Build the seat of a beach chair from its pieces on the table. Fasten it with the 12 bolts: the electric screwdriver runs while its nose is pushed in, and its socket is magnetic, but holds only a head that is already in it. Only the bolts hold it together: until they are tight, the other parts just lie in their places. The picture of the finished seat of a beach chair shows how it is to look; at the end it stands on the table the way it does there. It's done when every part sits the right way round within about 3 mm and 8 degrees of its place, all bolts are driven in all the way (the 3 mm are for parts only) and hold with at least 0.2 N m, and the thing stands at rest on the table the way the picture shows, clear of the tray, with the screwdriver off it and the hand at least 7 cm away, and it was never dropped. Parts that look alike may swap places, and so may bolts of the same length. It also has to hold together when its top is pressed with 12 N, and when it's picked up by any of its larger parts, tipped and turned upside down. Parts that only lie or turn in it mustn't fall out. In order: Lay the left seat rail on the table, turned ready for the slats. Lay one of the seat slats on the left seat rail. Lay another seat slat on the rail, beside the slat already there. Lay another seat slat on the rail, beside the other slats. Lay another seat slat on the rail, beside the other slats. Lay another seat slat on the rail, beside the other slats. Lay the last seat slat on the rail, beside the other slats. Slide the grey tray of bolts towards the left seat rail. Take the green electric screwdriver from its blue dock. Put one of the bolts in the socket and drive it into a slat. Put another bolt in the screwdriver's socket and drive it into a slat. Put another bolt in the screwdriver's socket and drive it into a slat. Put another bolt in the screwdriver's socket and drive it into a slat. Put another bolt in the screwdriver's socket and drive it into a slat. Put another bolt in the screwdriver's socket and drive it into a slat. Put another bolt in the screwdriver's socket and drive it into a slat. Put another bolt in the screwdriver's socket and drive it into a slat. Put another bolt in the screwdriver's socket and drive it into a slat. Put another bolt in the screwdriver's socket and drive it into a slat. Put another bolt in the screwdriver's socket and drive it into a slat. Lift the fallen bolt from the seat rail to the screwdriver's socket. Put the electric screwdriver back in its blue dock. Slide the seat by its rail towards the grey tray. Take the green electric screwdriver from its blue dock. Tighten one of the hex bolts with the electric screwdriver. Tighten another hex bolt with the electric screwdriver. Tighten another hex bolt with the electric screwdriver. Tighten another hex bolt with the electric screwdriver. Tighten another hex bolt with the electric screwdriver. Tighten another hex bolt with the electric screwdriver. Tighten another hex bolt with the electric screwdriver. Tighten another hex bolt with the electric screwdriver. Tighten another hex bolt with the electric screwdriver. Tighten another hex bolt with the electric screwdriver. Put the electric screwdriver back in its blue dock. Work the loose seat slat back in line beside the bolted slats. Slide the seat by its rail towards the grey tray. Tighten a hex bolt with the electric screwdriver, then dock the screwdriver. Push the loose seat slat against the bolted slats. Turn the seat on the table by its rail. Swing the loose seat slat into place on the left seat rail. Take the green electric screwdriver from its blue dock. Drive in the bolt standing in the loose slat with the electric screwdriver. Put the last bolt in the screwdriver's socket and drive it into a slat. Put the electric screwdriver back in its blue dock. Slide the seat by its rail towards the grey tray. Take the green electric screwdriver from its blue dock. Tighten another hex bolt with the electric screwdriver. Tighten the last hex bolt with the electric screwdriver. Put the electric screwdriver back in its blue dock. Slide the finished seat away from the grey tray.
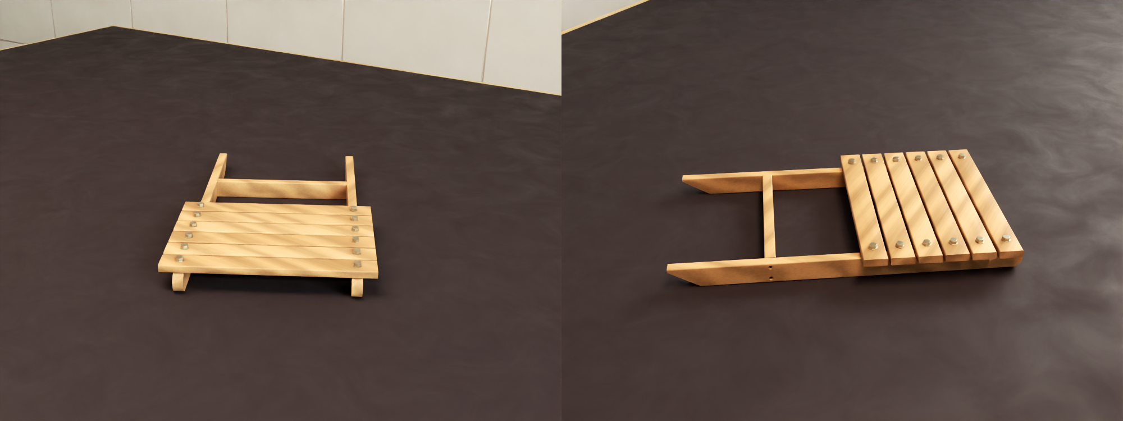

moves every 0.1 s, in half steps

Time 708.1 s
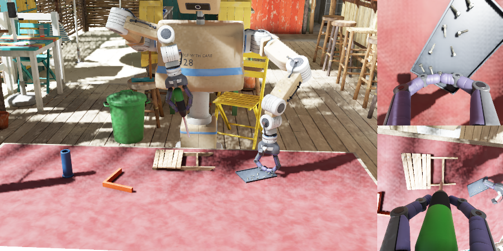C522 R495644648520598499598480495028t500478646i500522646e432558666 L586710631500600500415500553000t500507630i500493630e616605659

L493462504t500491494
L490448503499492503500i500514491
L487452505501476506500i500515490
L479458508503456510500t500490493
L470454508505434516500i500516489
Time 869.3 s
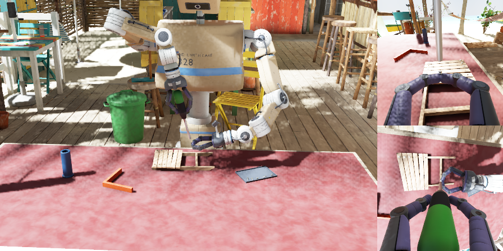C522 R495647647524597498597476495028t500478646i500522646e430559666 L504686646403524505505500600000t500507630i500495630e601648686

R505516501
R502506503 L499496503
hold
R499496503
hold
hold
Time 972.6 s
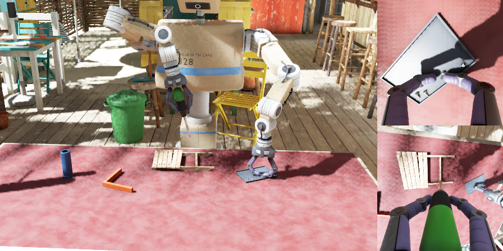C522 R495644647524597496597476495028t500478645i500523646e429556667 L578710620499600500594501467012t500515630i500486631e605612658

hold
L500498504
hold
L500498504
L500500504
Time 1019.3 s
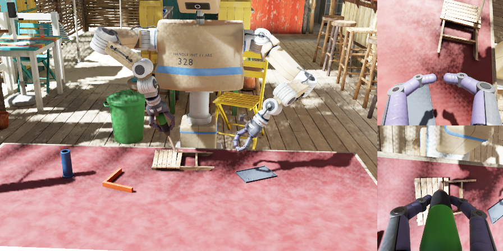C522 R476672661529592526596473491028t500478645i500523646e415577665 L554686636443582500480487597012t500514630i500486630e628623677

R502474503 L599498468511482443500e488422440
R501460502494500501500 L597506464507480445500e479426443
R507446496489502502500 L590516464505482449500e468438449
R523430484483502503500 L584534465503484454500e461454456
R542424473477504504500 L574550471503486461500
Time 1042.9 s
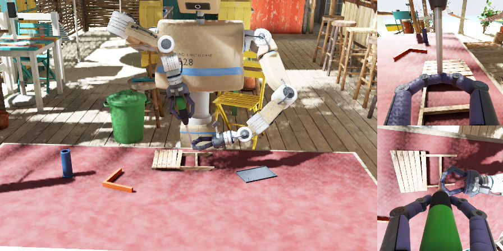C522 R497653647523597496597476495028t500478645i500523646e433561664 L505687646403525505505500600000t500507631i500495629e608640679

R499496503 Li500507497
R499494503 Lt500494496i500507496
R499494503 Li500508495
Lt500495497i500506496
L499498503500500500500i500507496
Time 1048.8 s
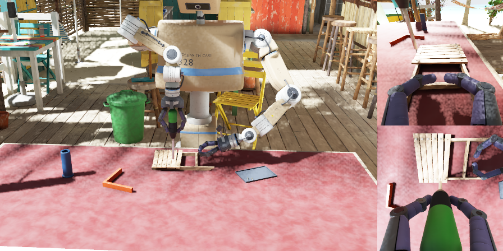C522 R485663635500600497600500495028t500478645i500523646e445565662 L512697653406534500500500600012t500515630i500486631e614643686

R499510505e508506498
R499512505
R499508505
R500504504
R499500503
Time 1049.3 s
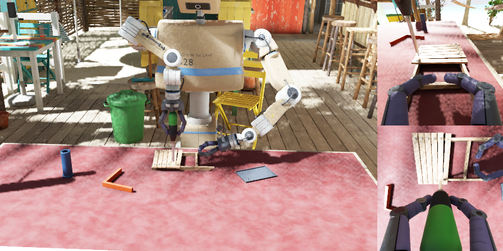C522 R485666636500600497600500495028t500478645i500523646e445566661 L512697653406534500500500600012t500515630i500486631e614642686

hold
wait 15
R499496503
R499498503
hold
R498498504
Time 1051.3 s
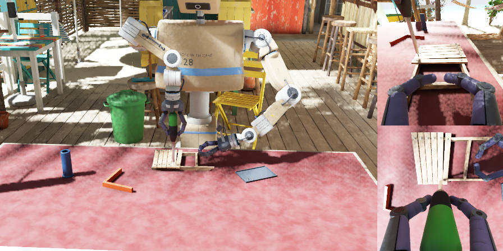C522 R486667636500600497600500495028t500478645i500523646e446567661 L512697653406534500500500600012t500515630i500486631e614642686

R498500504
hold
R499498503
R499498503
hold
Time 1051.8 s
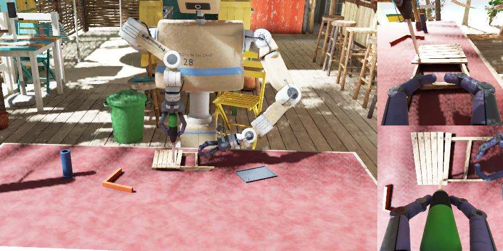C522 R486668636500600497600500495028t500478645i500523646e446567661 L512697653406534500500500600012t500515630i500486631e614642686

hold
hold
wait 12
R499498503
R501498502
R501500502
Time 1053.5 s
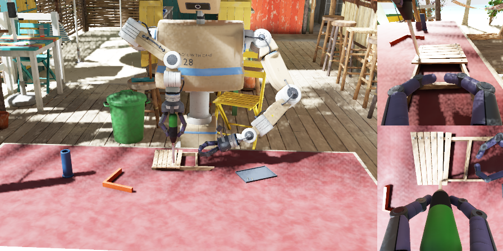C522 R486668636500600497600500495028t500478645i500523646e446568661 L512697653406534500500500600012t500515630i500486631e614642686

R501500502
R498500501
R498500501
R497500502
R498500504
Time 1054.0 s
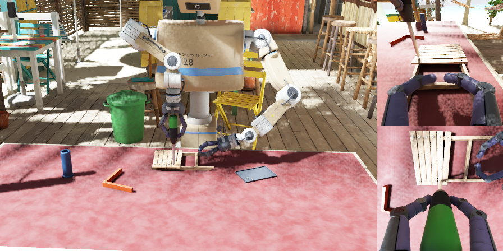C522 R486669636500600497600500495028t500478645i500523646e446569661 L512697653406534500500500600012t500515630i500486631e614642686

hold
hold
hold
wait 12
R499500503
R498502501
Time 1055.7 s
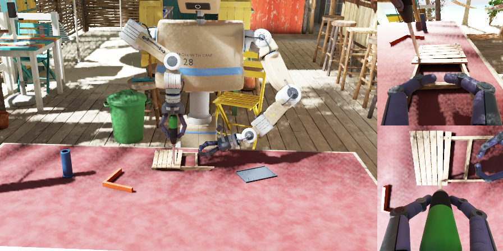C522 R486669636500600497600500495028t500478645i500523646e446569661 L512697653406534500500500600012t500515630i500486631e614642686

R498504501
R499506503
R499506503
hold
hold
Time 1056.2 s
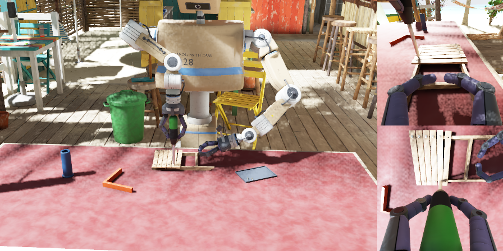C522 R486670636500600497600500495028t500478645i500523646e446569660 L512697653406534500500500600012t500515630i500486631e614642685

hold
hold
hold
hold
R498504504
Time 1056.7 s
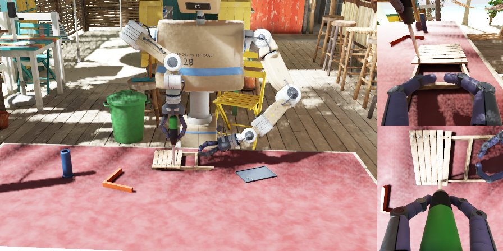C522 R486670636500600497600500495028t500478645i500523646e446570660 L512697653406534500501500600012t500515630i500486631e614642685

hold
hold
hold
hold
hold
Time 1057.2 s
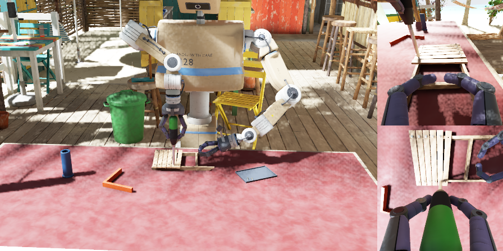C522 R486670636500600497600500495028t500478645i500523646e446570660 L512697653406534500500500600012t500515630i500486631e614642685

hold
hold
hold
hold
R498500504
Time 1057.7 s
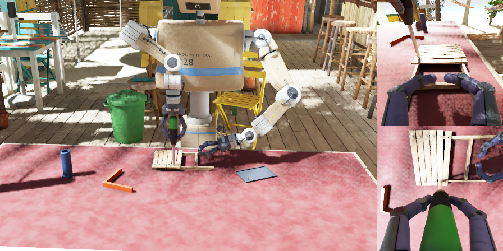C522 R486671636500600497600500495028t500478645i500523646e446570660 L512697653406534500500500600012t500515630i500486631e614642685

hold
R499498503
hold
hold
hold
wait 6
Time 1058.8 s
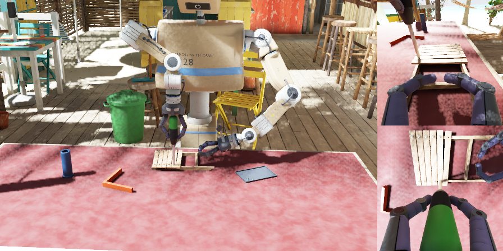C522 R486670636500600497600500495028t500478645i500523646e446569660 L512697653406534500500500600012t500515630i500486631e614642685

hold
hold
hold
hold
hold
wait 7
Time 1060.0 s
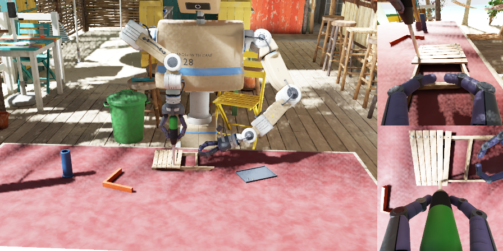C522 R486670636500600497600500495028t500478645i500523646e446569660 L512697653406534500500500600012t500515630i500486631e614642685

hold
hold
hold
hold
hold
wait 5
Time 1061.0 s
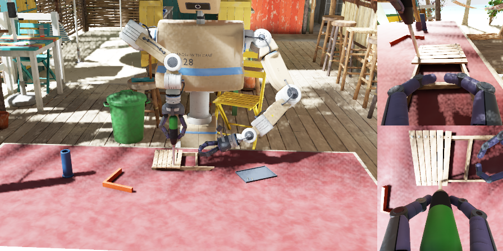C522 R486670636500600497600500495028t500478645i500523646e446569660 L512697653406534500500500600012t500515630i500486631e614642685

hold
hold
hold
hold
hold
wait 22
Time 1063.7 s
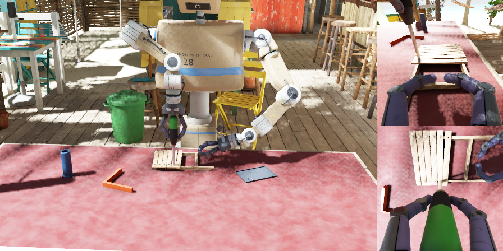C522 R486670636500600497600500495028t500478645i500523646e446569660 L512697653406534500500500600012t500515630i500486631e614642685

hold
hold
hold
hold
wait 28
L499494503t500499500
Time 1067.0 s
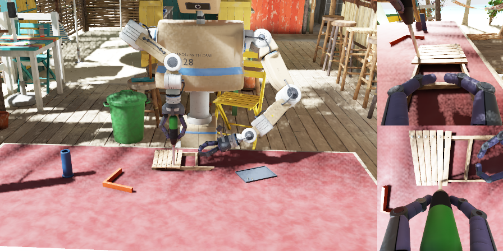C522 R486670636500600497600500495028t500478645i500523646e446569660 L512697653406534500500500600012t500515630i500486631e614642685

R498498504 L507480496499500498500
R494496506497500499500 L515466487495502496500i500501500
R481498515489500488500 L526456478485506490500
R468500528478500478500 L537456472471512482500e534450467
R461502536473500474500 L549460460452524470500t500498499i500503499
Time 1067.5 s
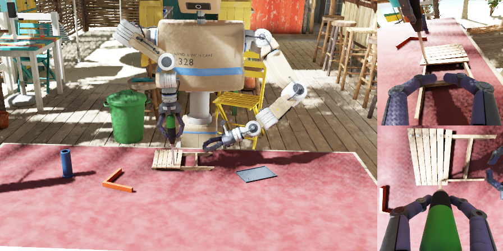C522 R483670638507599489600492496028t500478645i500523646e436569661 L518690648409541500505511599010t500514630i500487630e620636682

R464504537472500472500 L560466452440534461500t500496498i500506497
R466508538472500472500 L568476447435546452500t500495497i500507496
R469508534476500475500e395552531 L567486448436554449500t500497499i500504498
R479502524484500484500 L565490449437562447500t500502502i500497503
R492492509 L562492451441568446500t500503502i500497503
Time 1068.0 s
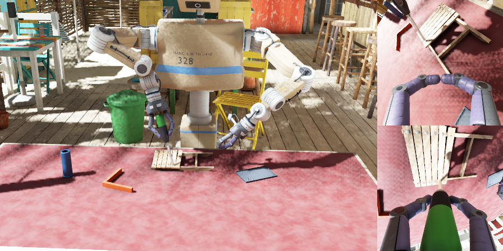C522 R476672645528591468596470500028t500478645i500523646e411577667 L535685634433574500554549568001t500510628i500492628e623615668

R501484502 L563496452448574447500t500502502i500497503
R503474501 L564500451457576446500t500500501i500499501
R501462502504500500500 L564510451463580445500
R506450503510498501500 L562520451471582445500
R523432503515498503500 L557536455481576451500
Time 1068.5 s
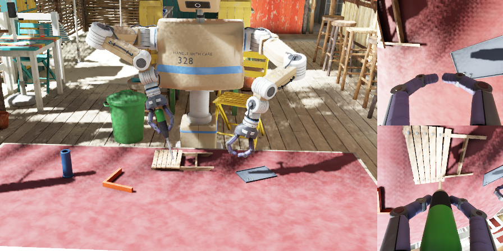C522 R476665645528591471595470499028t500478645i500523646e410571669 L552689621474596500596526497005t500511630i500490631e608600656

R541422504522498506500 L551548461488568456500
R553424504526498506500 L538552473493552467500
R559430505526496506500 L527548482496534477500
R555440507521496504500e559462498 L516540491497518488500
R546454508515498503500 L509528495
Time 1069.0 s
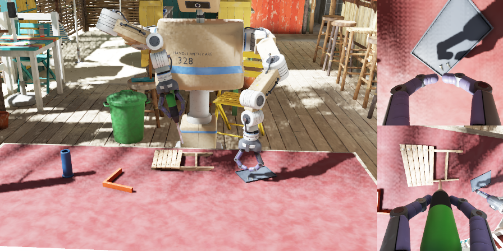C522 R488649646525596490597474496028t500478645i500523646e423558668 L562701614499600501590501457005t500511630i500490631e590602652

R536464507511500503500 L504516500
R526470506507500500500
R515484505 L499500505
hold
hold
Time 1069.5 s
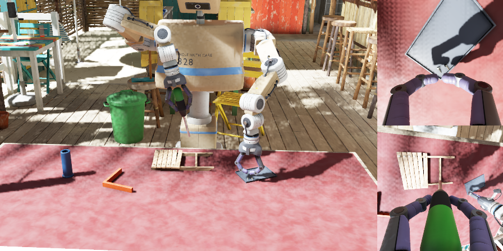C522 R494643648524597496597476495028t500478645i500523646e429555668 L563704613499600500590501456005t500511630i500490631e589604653

hold
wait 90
L499506503
L499518503
L498522501499498498500
L498518501
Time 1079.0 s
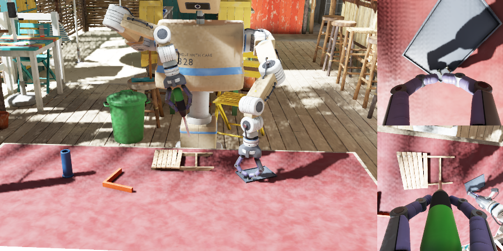C522 R494643647524597496597475495028t500478645i500523646e429555668 L563707613500600500590500457005t500511630i500490631e586607653

L497510502
L499502503
hold
hold
hold
hold
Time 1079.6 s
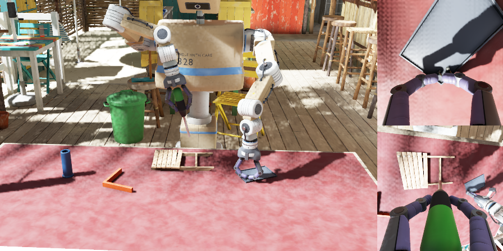C522 R494643648524597496597475495028t500478645i500523646e429555668 L562709613500600500590500457005t500511630i500490631e584608654

L502500503
L503502505
L503504505
L502502503
L499502503
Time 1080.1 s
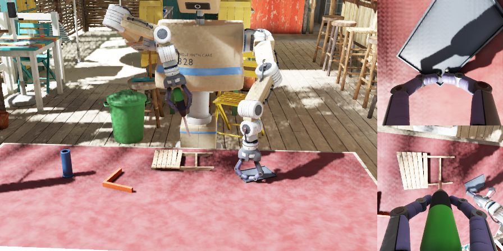C522 R494643648524597496597475495028t500478645i500523646e429555668 L563710613500600500591500457005t500511630i500490631e584609654

L498504504
hold
L500502504
hold
hold
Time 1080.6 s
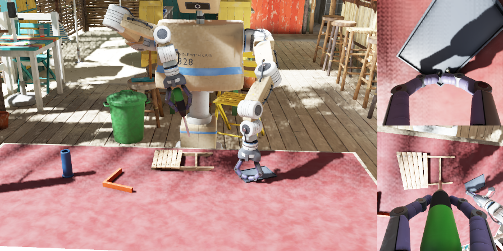C522 R494643648524597496597475495028t500478645i500523646e429555668 L563710613500600500590500457003t500510629i500490630e583609654

Lt500496501i500504501
L500500504
L500498504i500504501
Lt500500499i500502499
Lt500495496i500509495
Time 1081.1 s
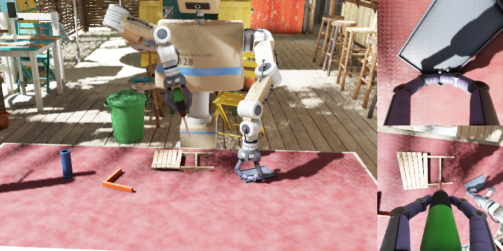C522 R494643647524597496597475495028t500478645i500523646e429555668 L562710613500600500590500457000t500508630i500493630e584609654

R499494503 Lt500490493i500515490
Lt500489493i500517489
hold
hold
hold
Lt500489492
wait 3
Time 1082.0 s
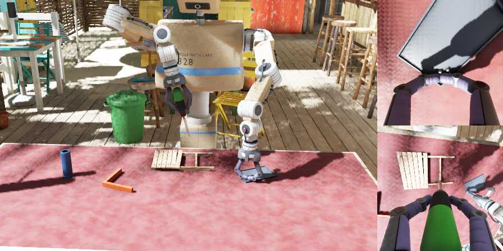C522 R494643648524597496597475495028t500478645i500523646e429555668 L562710613500600500590500457000t500507630i500494630e584609654

L500496504
L499480505
L495456507501498502500
L489440513501486509500
L479438519504472519500
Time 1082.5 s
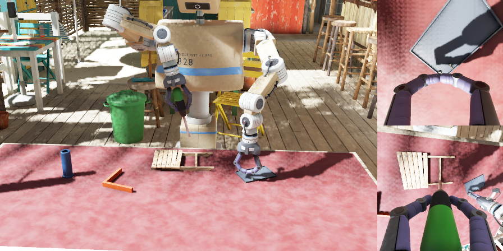C522 R494643647524597496597475495028t500478645i500523646e429555668 L561703614497600500592502461000t500507630i500494630e589604653

L465436527509454532500
L453434534513438543500
L443440542523426551500
L439454547532420555500
L437470550543420558500
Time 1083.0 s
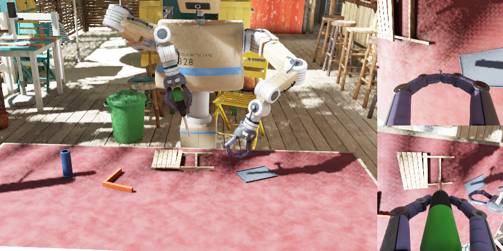C522 R494643648524597496597475495028t500478645i500523646e429555668 L546687623456590502587542526000t500507630i500494630e611606658

L435482551550424559500
L433490552559430558500e540572553
L432494553566434559500
L427496554571442558500t500488492
L422498557577448557500
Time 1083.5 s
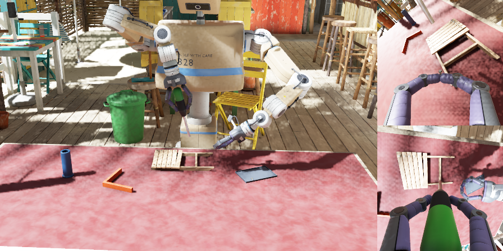C522 R494643647524597496597475495028t500478645i500523646e429555668 L527685636416554505530538588000t500507630i500494631e621625672

L420502553571460551500
L420504549565470545500
L426506536547482533500
L438506524528490521500
L452506514512496509500
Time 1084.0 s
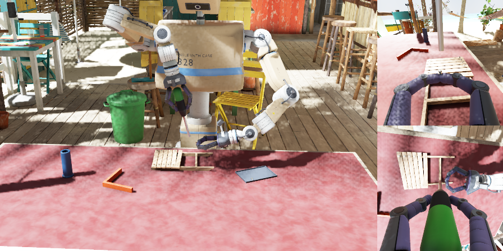C522 R494643647524597496597475495028t500478645i500523646e429555668 L509686645403525505505501600000t500507630i500494631e611641681

L461506509
L476504507
hold
hold
hold
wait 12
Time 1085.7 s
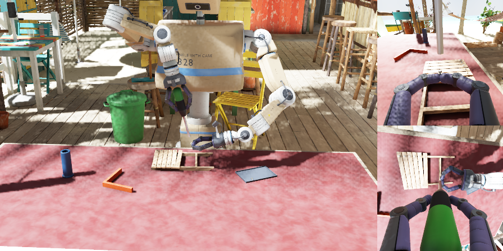C522 R494643647524597496597475495028t500478645i500523646e429555668 L505687646403524505505500600000t500507630i500494631e607643681

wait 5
R501498502
R504506500
R508518498
R509520499
R507516500
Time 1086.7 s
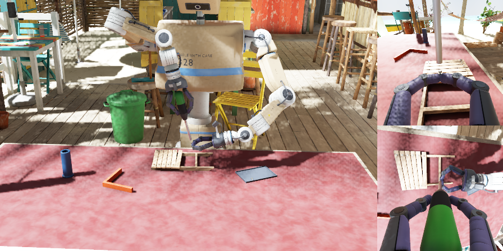C522 R496647647524597496597476495028t500478645i500523646e431558666 L505687646403524505505500600000t500507630i500494631e607643681

R504508502
L499496503
R499496503
hold
hold
hold
Lt500488491
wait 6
R499498503
R499500503
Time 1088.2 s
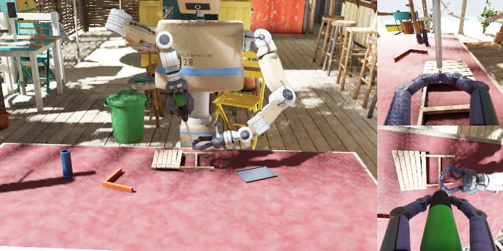C522 R496649647524597496597475495028t500478645i500523646e431559665 L505686646403524505505500600000t500507630i500494631e607643681

R501502502
R502502503
R502502503
R502502503
hold
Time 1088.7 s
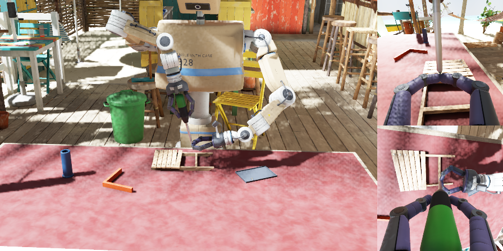C522 R497650647524597496597475495028t500478645i500523646e432560665 L505687646403525505505500600000t500507630i500494631e607643681

R500502504
R499502503
R499502503
R501502502
R501502502
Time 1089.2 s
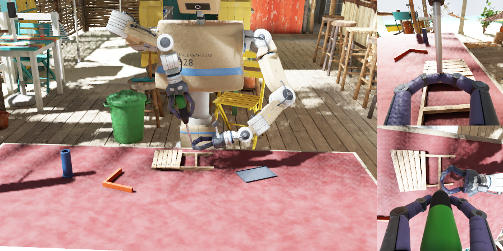C522 R497651647524597496597476495028t500478645i500523646e432560665 L505687646403525505505500600000t500507630i500493631e607643681

R501502502
R501504502
hold
R502502503
hold
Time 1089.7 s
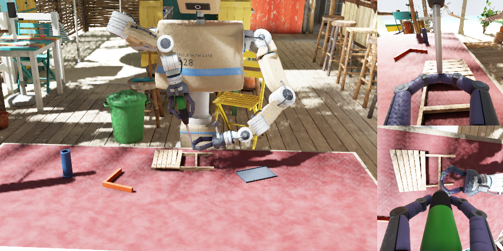C522 R497652647524597496597476495028t500478645i500523646e433561664 L505687646403525505505500600000t500507630i500493631e607643681

hold
R499502503
Li500518487
R499500503 Lt500490494i500516489
R499496503 Lt500491494
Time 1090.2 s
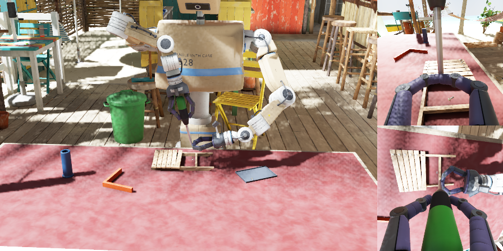C522 R497652647524597496597476495028t500478645i500523646e433561664 L505687646403524505505500600000t500504628i500496629e607643681

R499494503e501494502
R499494503
R499494503
hold
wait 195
R499494503
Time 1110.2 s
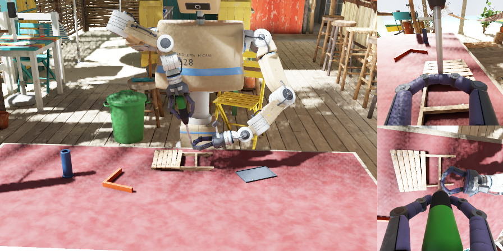C522 R497652647524597496597476495028t500478645i500523646e433560665 L505686646403524505505500600000t500504628i500496629e606643681

R497480502
R491462501
R487454501
R487458501 L501498502t500492495i500515490
R491472501 L515496494t500493496i500513491
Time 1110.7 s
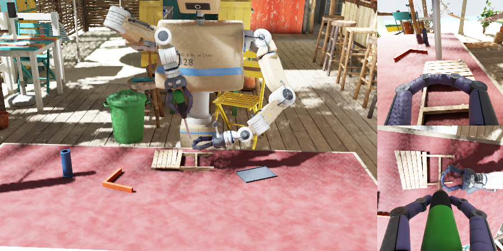C522 R495644647524597496597475495028t500478645i500523646e430556667 L505686646403524505505500600000t500504628i500496629e606643681

R498486501498500501500 L535492484499500498500i500514491
L556490472490502487500
L571490466479506475500
R499496503 L581490460466514462500
L586488457459520452500t500491495i500515490e542420453
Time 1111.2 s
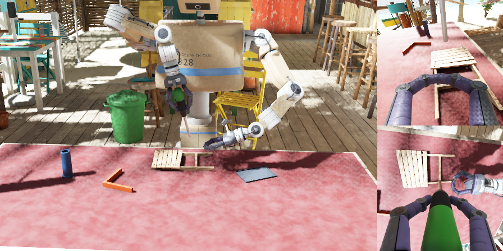C522 R495643646524597495597476495028t500478645i500523646e430555668 L519685638408540505510513599000t500504628i500496630e615635677

L589488453455528443500t500494496i500512492
L589492451454534436500t500499499i500504497
L586498453456540433500t500506501i500495500
L584500454460546431500i500495501
L584504454464550430500t500505501i500494500
